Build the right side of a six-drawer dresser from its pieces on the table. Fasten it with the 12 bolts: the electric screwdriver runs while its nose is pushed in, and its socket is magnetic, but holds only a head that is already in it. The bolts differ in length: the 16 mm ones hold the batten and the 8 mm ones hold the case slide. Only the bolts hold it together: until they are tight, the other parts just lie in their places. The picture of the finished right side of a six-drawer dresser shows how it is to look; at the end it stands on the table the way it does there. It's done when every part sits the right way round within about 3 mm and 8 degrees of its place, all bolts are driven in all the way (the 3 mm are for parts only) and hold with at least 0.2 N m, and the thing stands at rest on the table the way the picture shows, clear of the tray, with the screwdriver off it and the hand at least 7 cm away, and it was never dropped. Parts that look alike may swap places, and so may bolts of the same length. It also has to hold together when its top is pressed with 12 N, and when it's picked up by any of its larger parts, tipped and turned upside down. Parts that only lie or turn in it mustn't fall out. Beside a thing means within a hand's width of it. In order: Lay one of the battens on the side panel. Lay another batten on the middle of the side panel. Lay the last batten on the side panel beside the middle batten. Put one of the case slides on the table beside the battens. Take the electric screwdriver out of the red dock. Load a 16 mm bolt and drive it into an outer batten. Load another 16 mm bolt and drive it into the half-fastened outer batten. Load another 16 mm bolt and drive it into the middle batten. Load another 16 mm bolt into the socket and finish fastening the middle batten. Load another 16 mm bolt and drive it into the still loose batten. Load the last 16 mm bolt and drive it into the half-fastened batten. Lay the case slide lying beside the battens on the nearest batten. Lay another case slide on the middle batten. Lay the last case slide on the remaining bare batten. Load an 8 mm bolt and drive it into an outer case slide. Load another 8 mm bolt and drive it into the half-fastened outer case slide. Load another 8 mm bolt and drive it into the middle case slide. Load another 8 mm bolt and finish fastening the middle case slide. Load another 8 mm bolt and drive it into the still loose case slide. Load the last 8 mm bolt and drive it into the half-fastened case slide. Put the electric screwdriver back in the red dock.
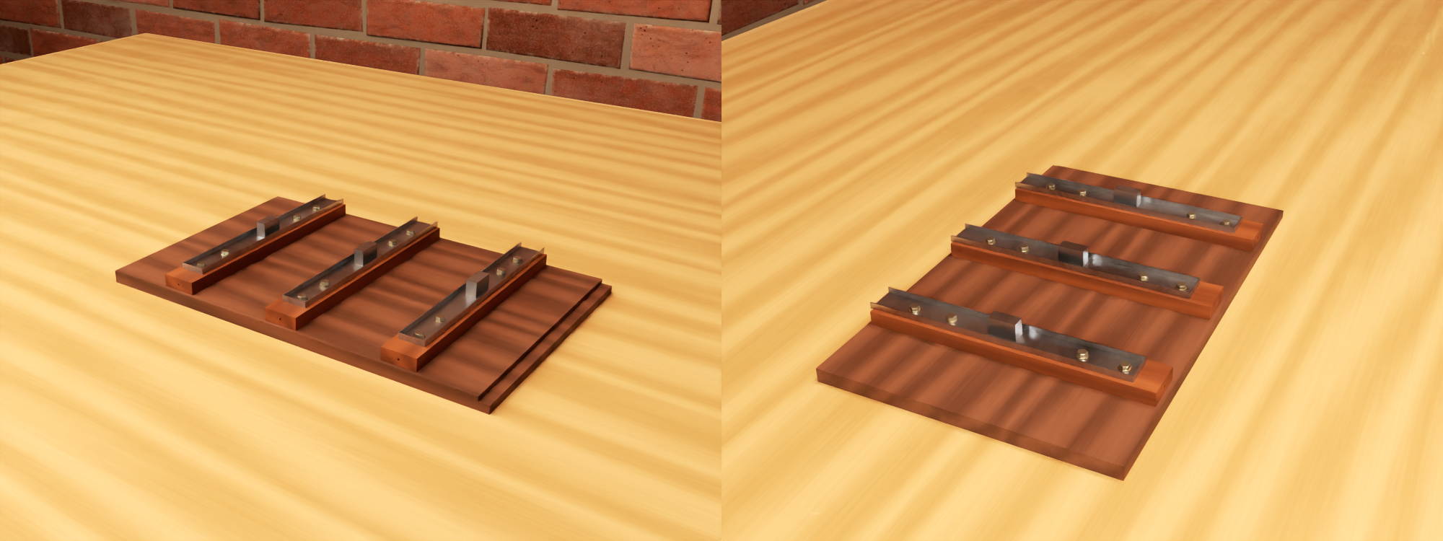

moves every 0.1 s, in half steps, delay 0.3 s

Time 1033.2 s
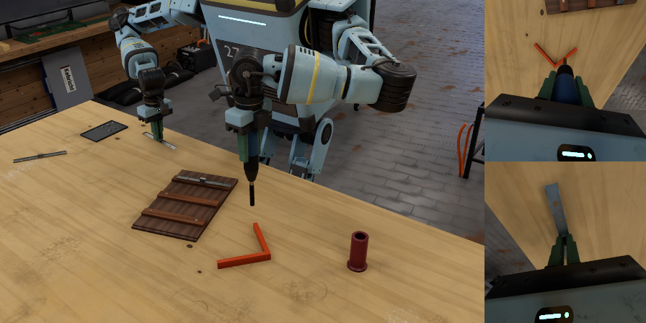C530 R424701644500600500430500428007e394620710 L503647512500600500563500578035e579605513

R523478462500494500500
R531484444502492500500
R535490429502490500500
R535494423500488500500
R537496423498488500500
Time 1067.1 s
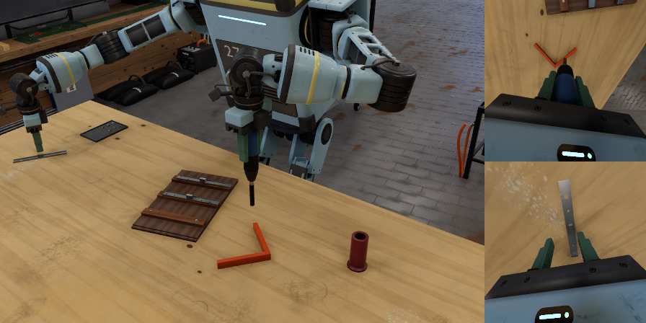C530 R326700629500600500464500593046e389629670 L503647512500600500563500578035e579605513

hold
hold
hold
hold
hold
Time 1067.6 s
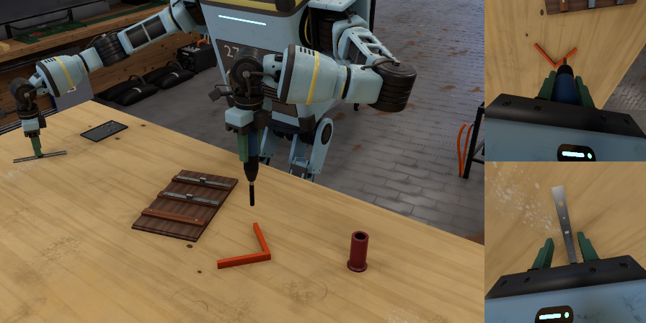C530 R325703629499600500465500594046e390629667 L503647512500600500563500578035e579605513

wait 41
R500500500500500500467
R502504502
R502508504500502500500
R502508506500504500500
R502508506
R500508506
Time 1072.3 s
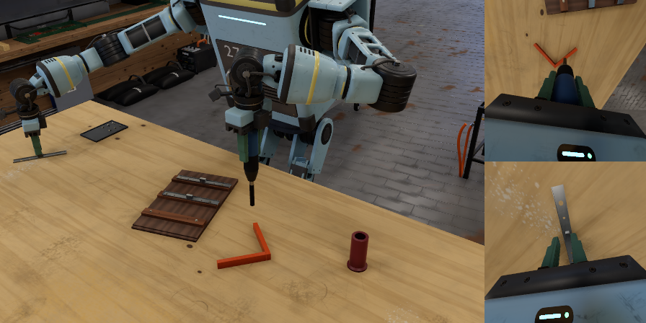C530 R325704630499600500466499594013e390630667 L503647512500600500563500578035e579605513

R500508504500502498500
R500508500
R500508500
R500508500
hold
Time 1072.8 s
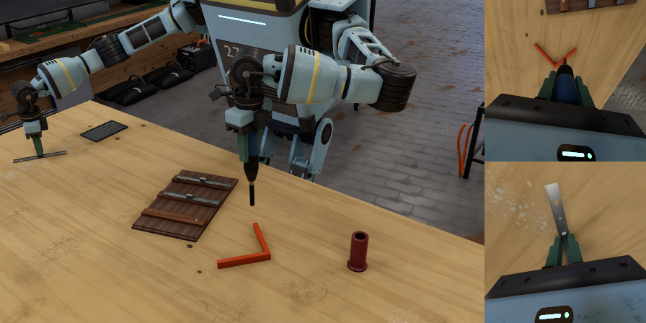C530 R325706631500600500468500595013e390630667 L503647512500600500563500578035e579605513

R500504500
R500504500
hold
R500504500
hold
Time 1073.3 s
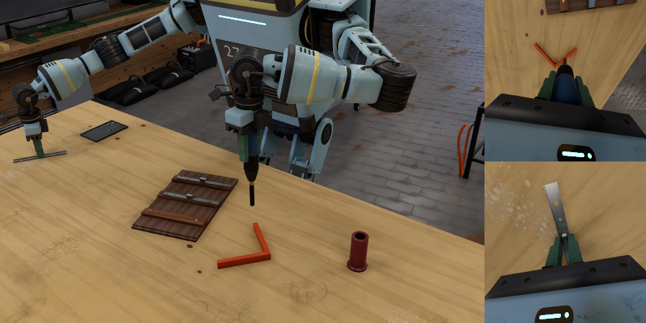C530 R325708631500600500468500595013e390631665 L503647512500600500563500578035e579605513

R500500500
hold
hold
hold
hold
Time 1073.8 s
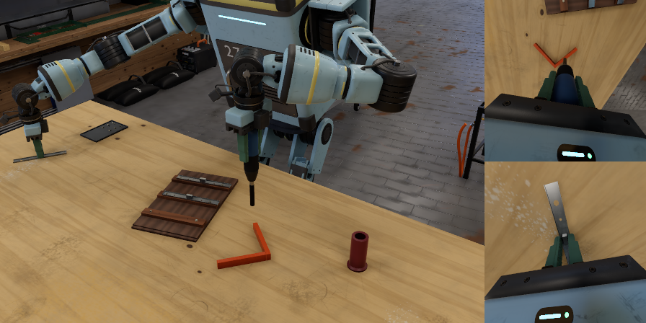C530 R325708631500600500468500595013e390631665 L503647512500600500563500578035e579605513

hold
hold
R500498500
R500496502500500500487
R500496502
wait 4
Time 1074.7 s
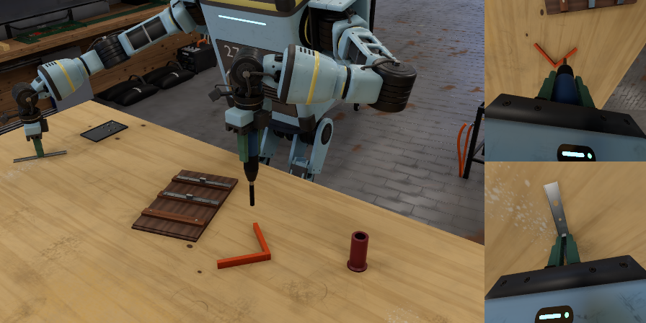C530 R325707631500600500468500595007e390631666 L503647512500600500563500578035e579605513

hold
R500494500
R500486500
R500476502
R502472502
R502480500
hold
R500500500
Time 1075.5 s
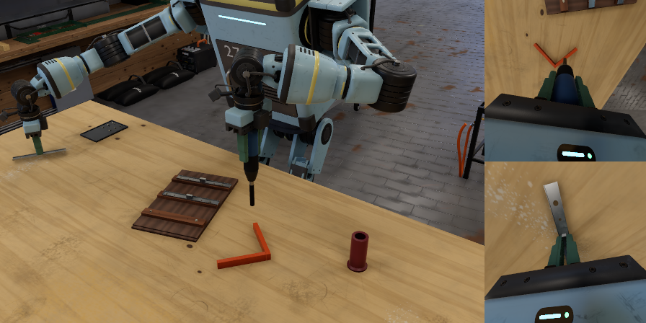C530 R325703631500600500468500595007e389629669 L503647512500600500563500578035e579605513

hold
hold
hold
hold
hold
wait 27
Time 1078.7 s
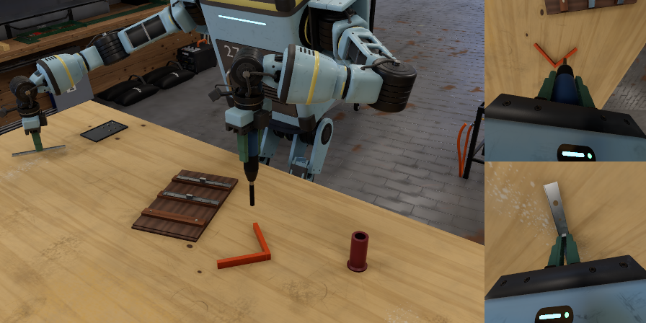C530 R325702631500600500468500595007e389629670 L503647512500600500563500578035e579605513

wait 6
R502492498500498500500
R504484496
R514478490500492500500
R530476480500484500500
R548480469500474500500
R563486459498466500500
R571492453498462498500
R575494449500460498500
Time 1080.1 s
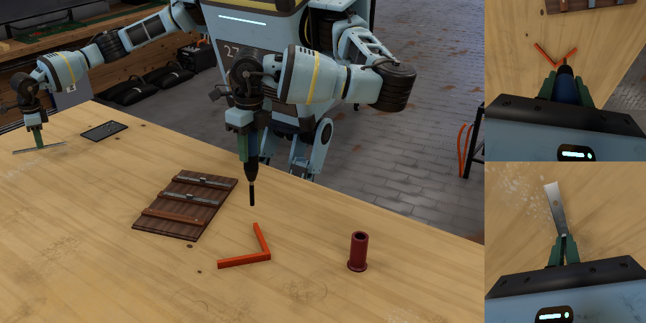C530 R330697627500600500459499591007e389629676 L503647512500600500563500578035e579605513

R579496447500460500500
R581498447500460500500
R577500447500460498500
R575500445500458498500
R577500445500458500500
